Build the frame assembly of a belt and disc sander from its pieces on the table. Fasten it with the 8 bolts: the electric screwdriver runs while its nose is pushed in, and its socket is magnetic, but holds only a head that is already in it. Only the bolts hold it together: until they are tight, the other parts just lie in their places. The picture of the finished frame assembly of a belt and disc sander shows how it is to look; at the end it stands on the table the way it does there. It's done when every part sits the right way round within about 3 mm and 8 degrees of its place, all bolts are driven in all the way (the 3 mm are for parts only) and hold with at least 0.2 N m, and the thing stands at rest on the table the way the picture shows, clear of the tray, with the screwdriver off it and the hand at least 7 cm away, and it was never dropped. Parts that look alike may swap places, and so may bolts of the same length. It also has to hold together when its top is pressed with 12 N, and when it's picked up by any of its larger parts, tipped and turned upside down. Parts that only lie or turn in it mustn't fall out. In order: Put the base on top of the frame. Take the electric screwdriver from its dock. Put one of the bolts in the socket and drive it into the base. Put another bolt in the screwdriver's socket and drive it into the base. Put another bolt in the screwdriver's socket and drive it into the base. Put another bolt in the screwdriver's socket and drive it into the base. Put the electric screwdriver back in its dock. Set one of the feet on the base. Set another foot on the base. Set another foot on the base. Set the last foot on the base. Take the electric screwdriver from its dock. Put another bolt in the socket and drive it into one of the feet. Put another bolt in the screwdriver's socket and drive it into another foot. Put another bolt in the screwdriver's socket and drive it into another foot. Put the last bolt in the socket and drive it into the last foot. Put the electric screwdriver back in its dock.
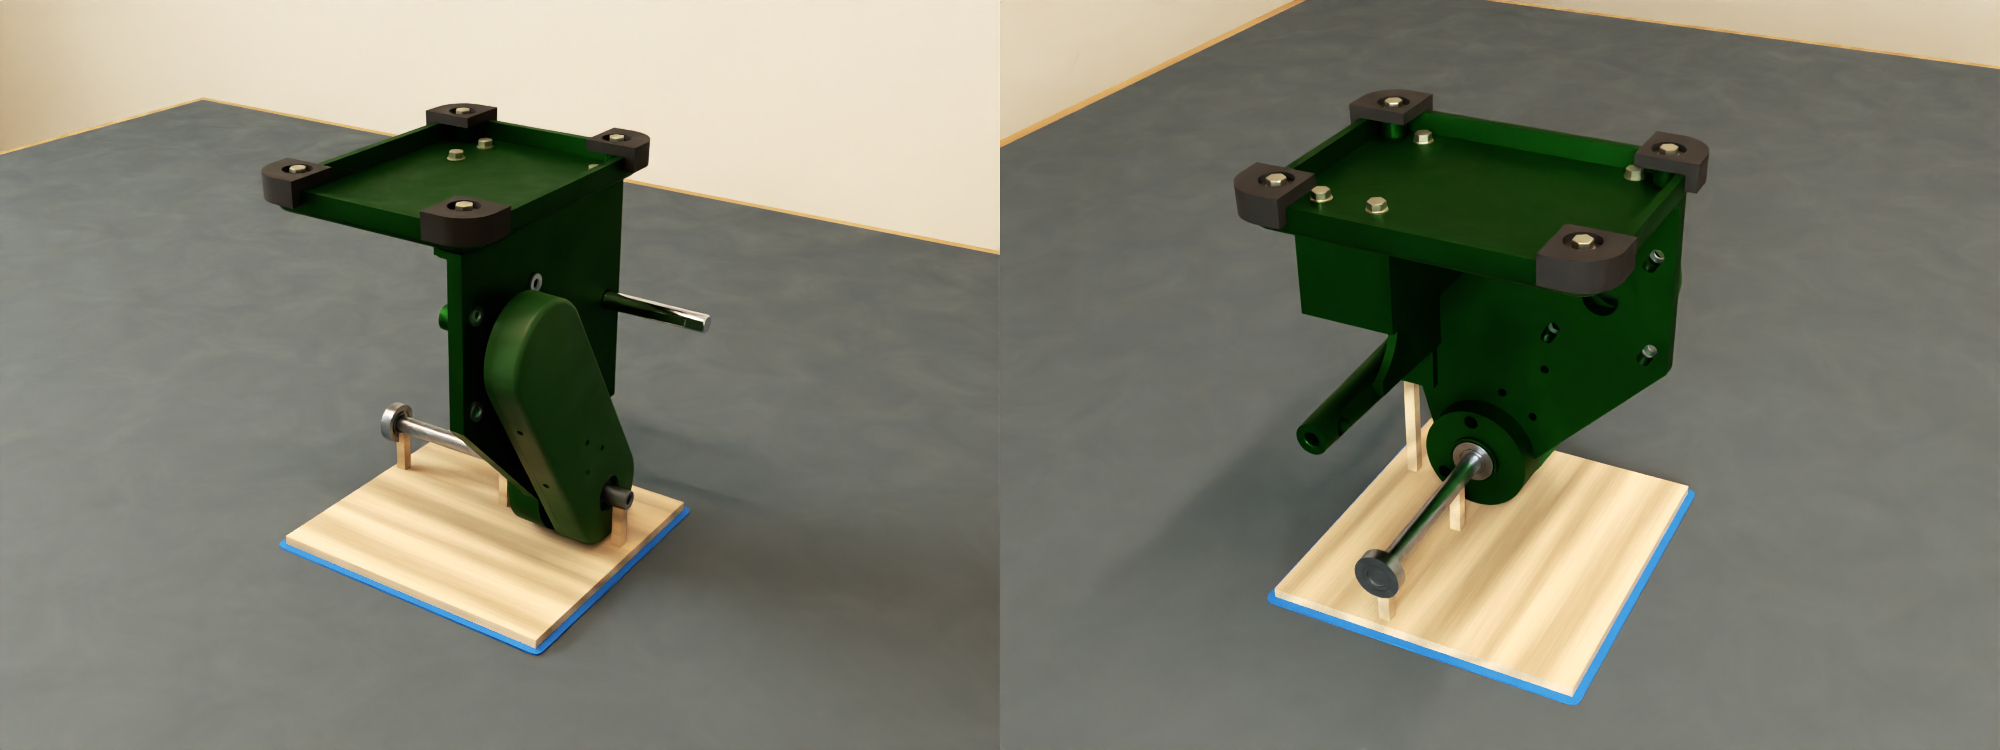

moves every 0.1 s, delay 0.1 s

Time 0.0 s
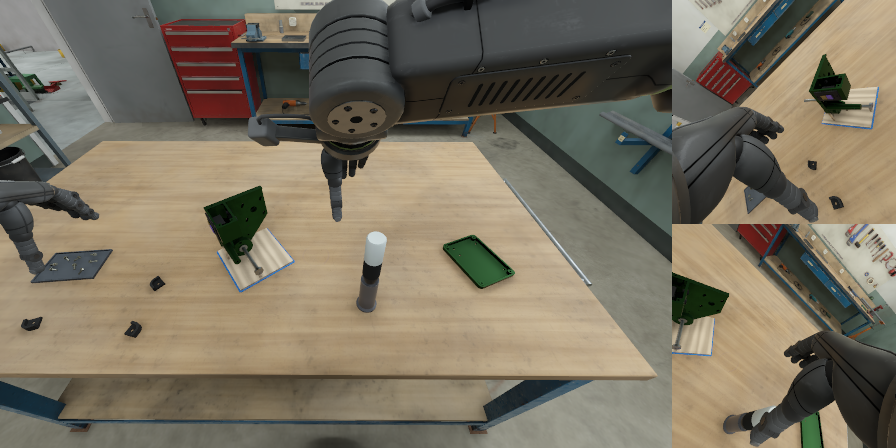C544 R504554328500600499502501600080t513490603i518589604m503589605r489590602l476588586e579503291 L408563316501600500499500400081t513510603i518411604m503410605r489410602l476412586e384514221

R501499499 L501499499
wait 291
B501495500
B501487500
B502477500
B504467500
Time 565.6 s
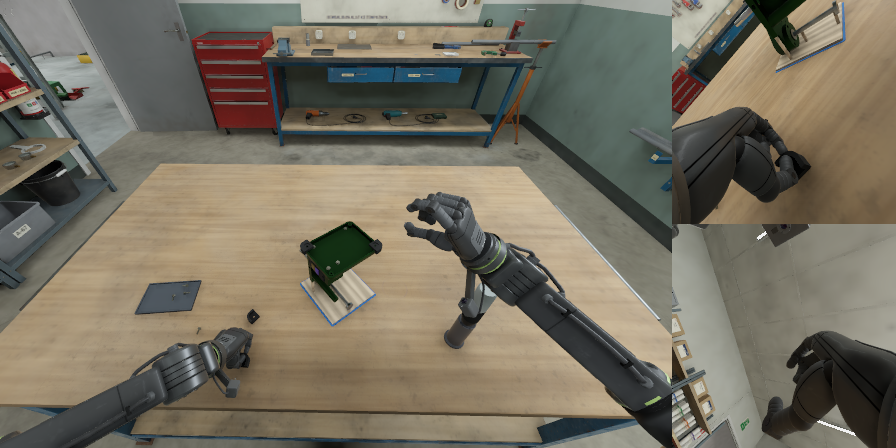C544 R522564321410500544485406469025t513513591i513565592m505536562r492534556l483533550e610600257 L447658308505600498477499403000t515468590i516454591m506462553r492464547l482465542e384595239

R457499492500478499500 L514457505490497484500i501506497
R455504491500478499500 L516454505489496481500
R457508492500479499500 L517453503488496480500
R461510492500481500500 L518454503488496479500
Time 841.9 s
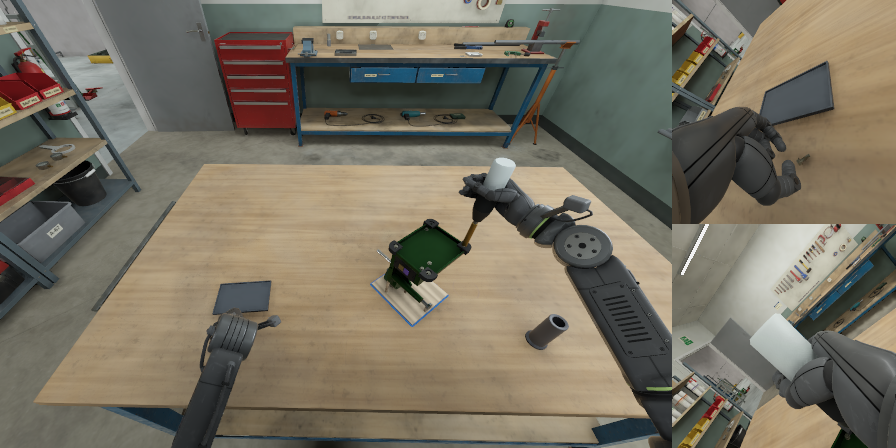C544 R561576358406499533533495594000t515543599i517545604m504535600r490540603l476555592e605604253 L438662323500600500561500420006t515474590i515447592m505464562r492466555l482467550e435631231

hold
R500502499t507526482
hold
hold
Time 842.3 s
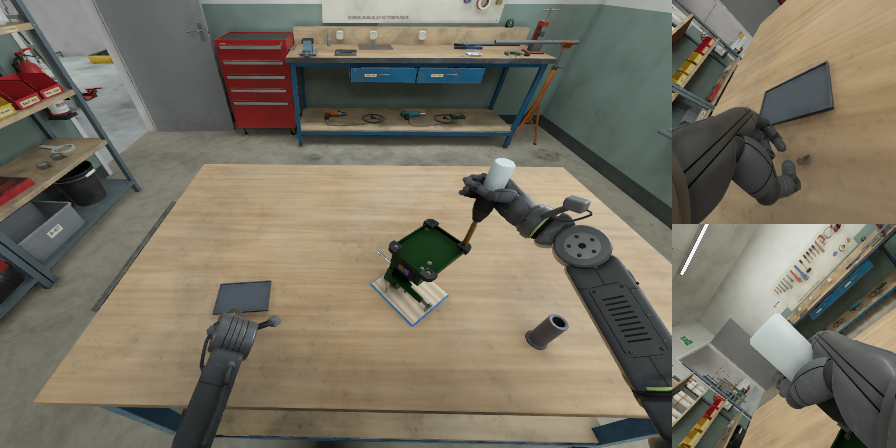C544 R561576358406499533533495594000t515543599i517545604m504535600r490540603l476556592e605605253 L438662323500600500561500420006t515474590i515447592m505464562r492466555l482467550e435631231

R499501499
R499501499
R499502499
hold
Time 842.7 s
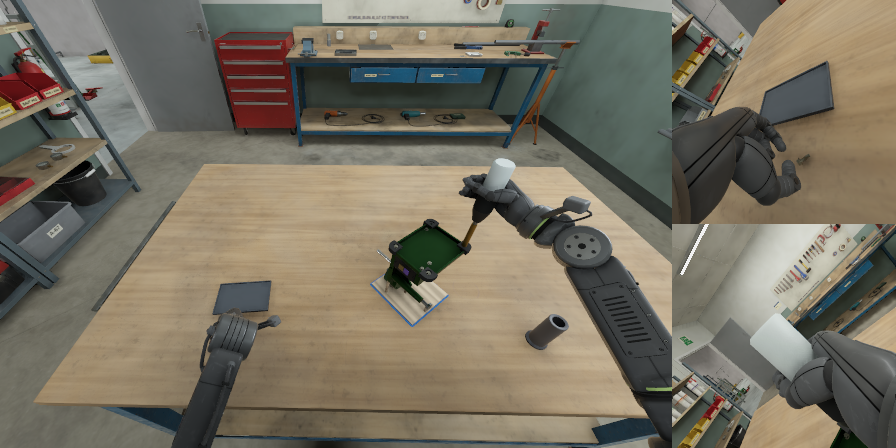C544 R561576358406499533533495594000t515543599i517545604m504535600r490540603l476556592e605605253 L438662323500600500561500420006t515474590i515447592m505464562r492466555l482467550e435631231

hold
hold
hold
R499502499
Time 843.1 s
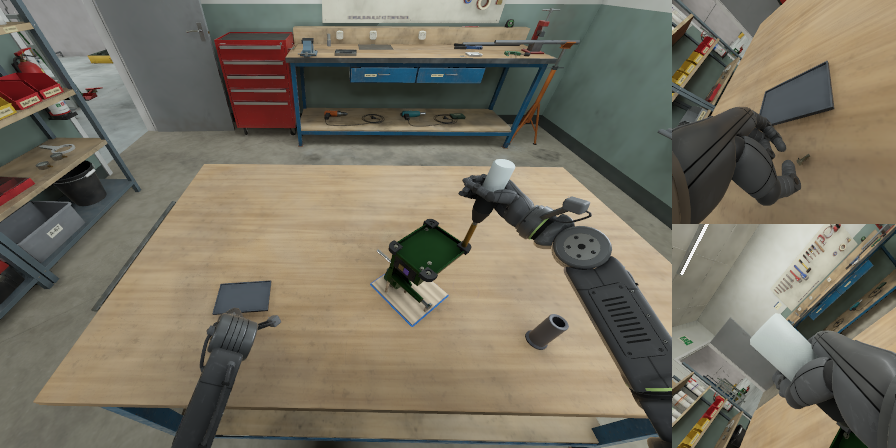C544 R561577358406499533533495594000t515543599i517545604m504535600r490540603l476556592e605605253 L438662323500600500561500420006t515474590i515447592m505464562r492466555l482467550e435631231

hold
hold
hold
Rr500498499
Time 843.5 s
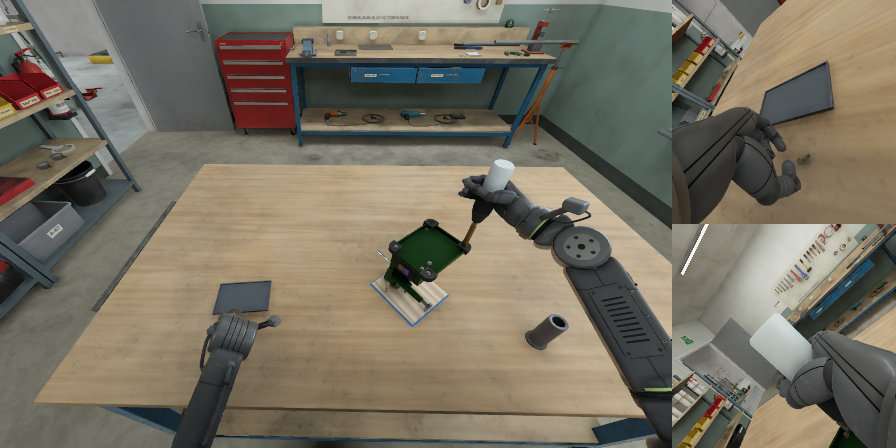C544 R561577358406499533533495594000t515543599i517545604m504535600r490540603l476556592e604605253 L438662323500600500561500420006t515474590i515447592m505464562r492466555l482467550e435631231

hold
hold
Re477521504
Rr500499500
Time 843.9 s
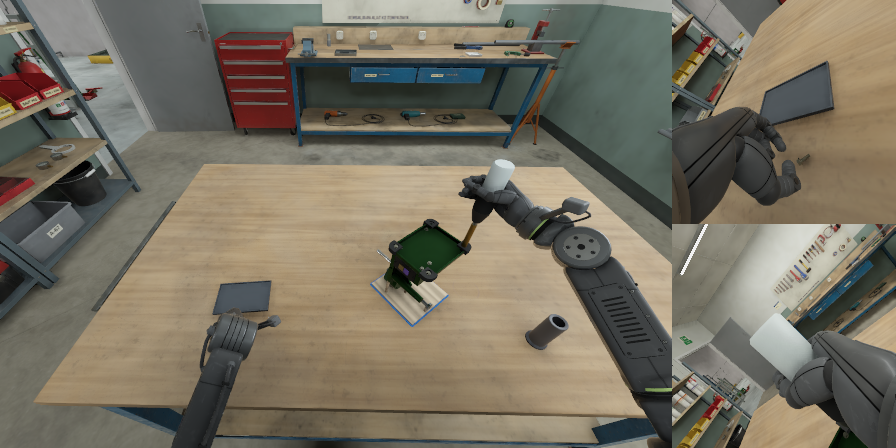C544 R561577358406499533533495594000t515543599i517545604m504535600r489540602l476556592e604605253 L438662323500600500561500420006t515474590i515447592m505464562r492466555l482467550e435631231

L500500499
hold
Rr501500500 L500497499501501500500
L500494499502503500500
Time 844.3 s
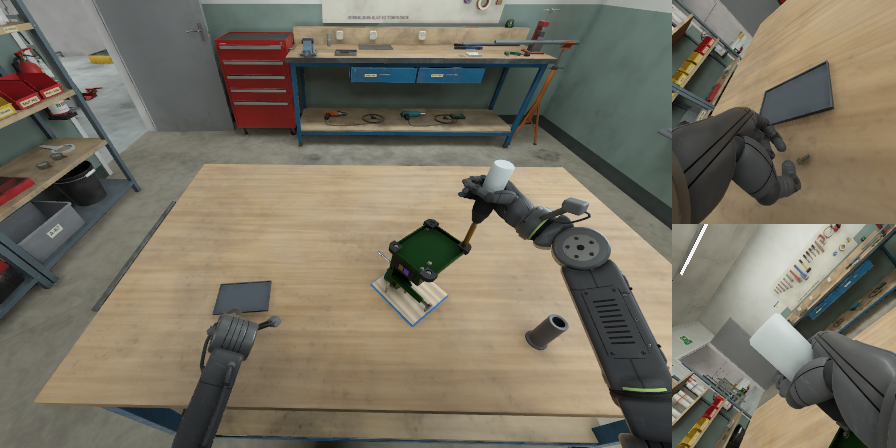C544 R561577358406499533533495594000t515543599i517545604m504535600r489540603l476556592e599610254 L438662323500600500560500420006t515474590i515447592m505464562r492466555l482467550e435631231

L500492500503506501500
Rr500497499 L500492500505510501500t500501500
L500493500507514501500
L500494499509518501500
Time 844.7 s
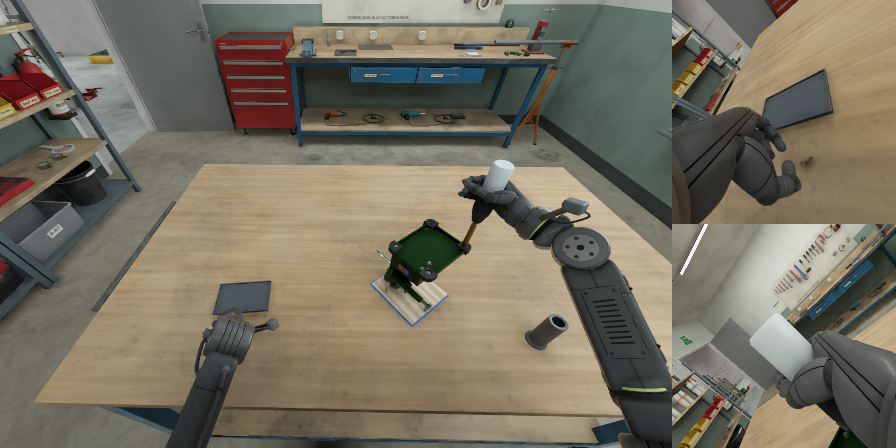C544 R561577358406499533533495594000t515543599i517545604m504535600r489540603l476556592e599610254 L438659323499600505552505415006t515474590i515447592m505464562r492466555l482467550e431630228

Rr500501500 L500495499510520500500
L500496499511521500500i500499500
L500497499511522500500
Rr501497499 L500497499511522501500
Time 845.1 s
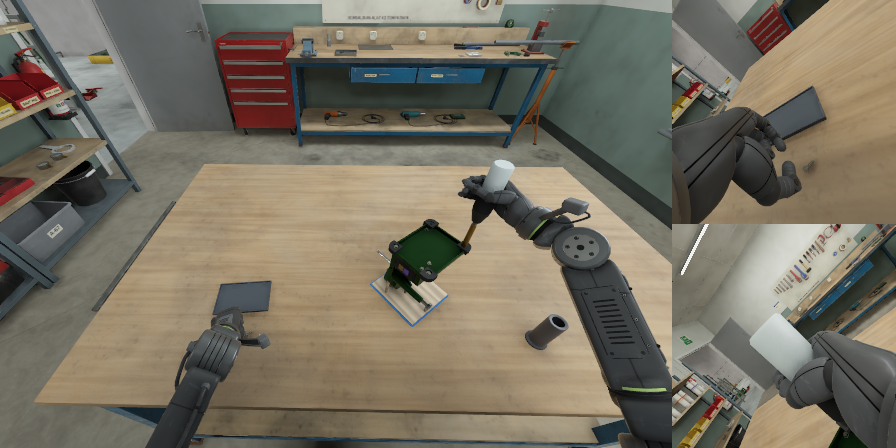C544 R561577358406499533533495594000t515543599i517545604m504535600r489541603l476556592e599610254 L438658323501599517530516406007t515475590i515446592m505464562r492466555l482467550e421627223

Rr501496498 L500497499511521501500
L500498499511521501500i499500500
Rr500499500 L499498499511521500500
Rr500501501 L499498499511521500500t500501500
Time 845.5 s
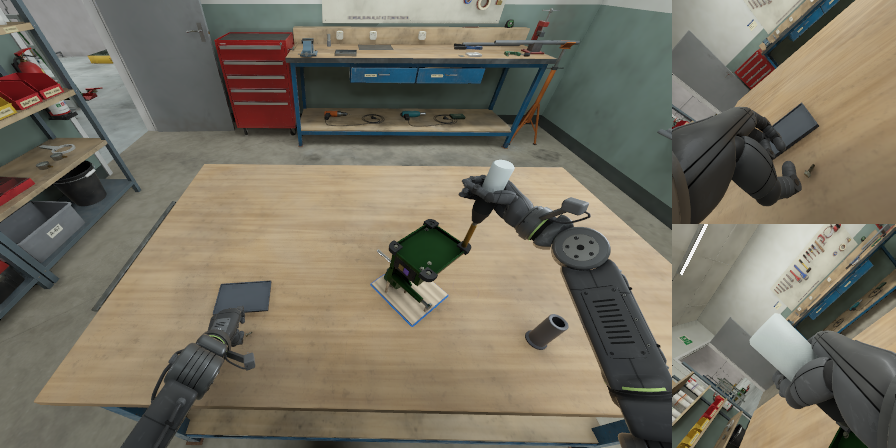C544 R561577358406499533533495594000t515543599i517545604m504535600r490539602l476556592e599610254 L438657324505596529506528404007t515475590i515446592m505464562r492466555l482467550e409621219

L499497499511521500500i500499500
Rr500499500 L500497500511521501500
Rr500498499 L500498500511522501500
L500498500511522501500
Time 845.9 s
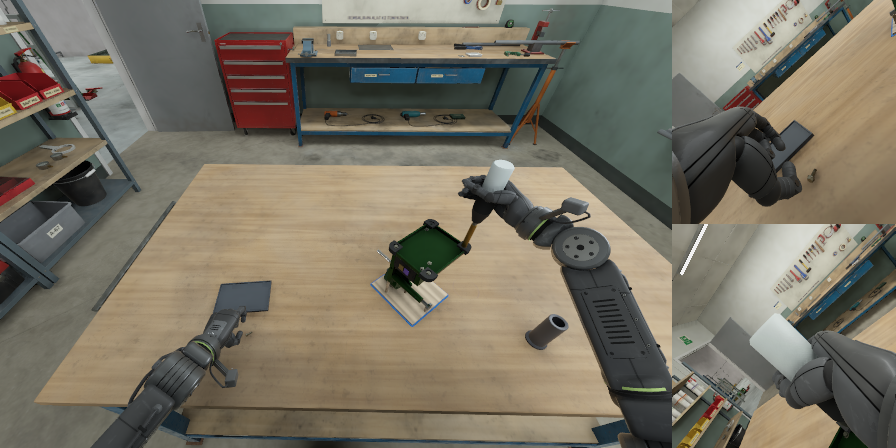C544 R561577358406499533533495594000t515543599i517545604m504535600r490540603l476556592e599610254 L439656324512591538482540410008t515475590i515445592m505464562r492466555l482467550e397614220

L500498500510521500500
L499498500510521500500t500501500
L499498500510521500500
L499497500511522501500
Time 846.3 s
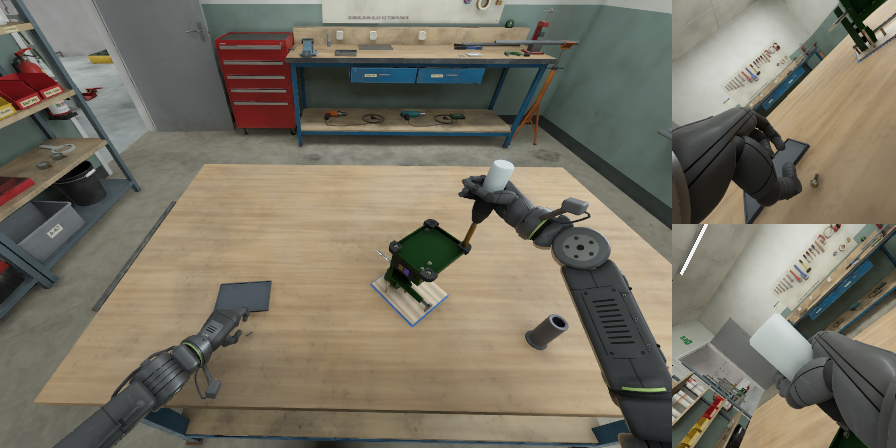C544 R561577358406499533533495594000t515543599i517545604m504535600r490540602l476556592e599610254 L439656325522587545461550423009t515476590i515445592m505464562r492466555l482467550e386605226

L499497500511522501500
L499497500511522501500i500499500
L499497501510521501500
L499497501510521501500
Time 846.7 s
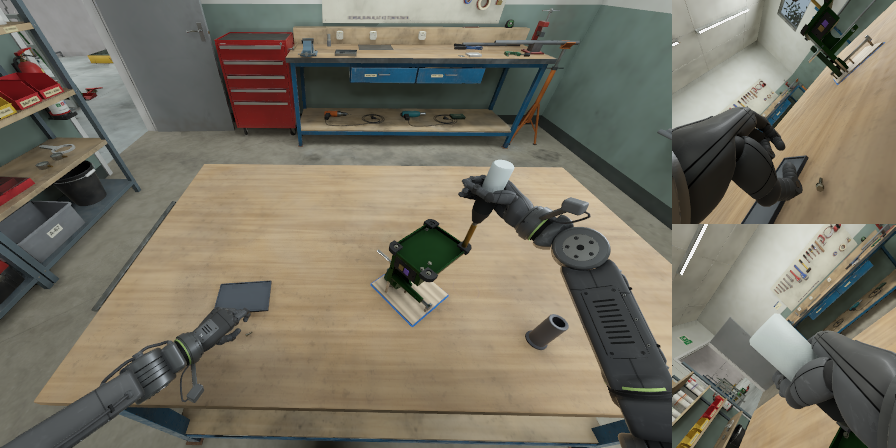C544 R561577358406499533533495594000t515543599i517545604m504535600r490540602l476556592e599610254 L439655325533581549443558442010t515476590i515444592m505464562r492466555l482467550e380597236

L499498501508521502500
L500499501506521504500
L500500501502520506500
L501501502499519509500
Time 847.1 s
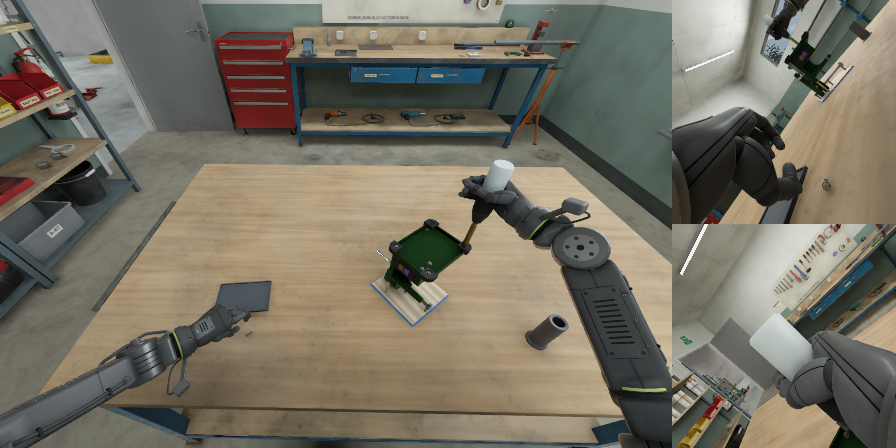C544 R561577358406499533533495594000t515543599i517545604m504535600r490540602l476556592e599610254 L440654326542578546429560463010t515476590i515444592m505464562r492466555l482467550e377592245

Rt507526481 L501502502496518512500
L501503503494518513500
L501503503493517514500
L501503504493517515500
